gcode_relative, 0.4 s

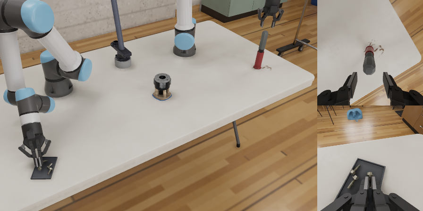R 554 -663 36, 72 -16 -68, -21 -98 0, 5. L 454 686 282, 1 0 -100, 61 80 0, 50. Camera 1531 -727 985, -66 43 -61, 54 84 1

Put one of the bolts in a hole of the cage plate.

T1 G91 G1 X-0.6 Y0.0 Z-1.9 A0.3 B-0.7 C-0.2 S0.0
T2 G91 G1 X0.1 Y-0.2 Z0.0
